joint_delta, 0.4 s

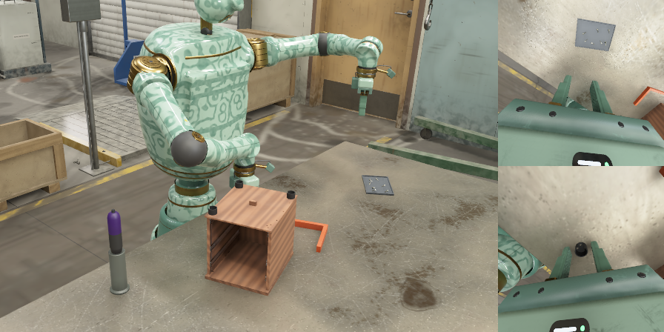R joints 76 24 -111 119 -150 91 8, 304 -68 16, 1 0 -100, 93 -36 1, 38. L joints 107 74 -92 107 -125 117 23, 441 402 267, 0 0 -100, 49 -87 0, 36. Torso joints 310. Base. Camera 1248 -1213 809, -58 71 -40, 77 64 3

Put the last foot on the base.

R501500500502500501500462 L501498499499499503499500 B500500500
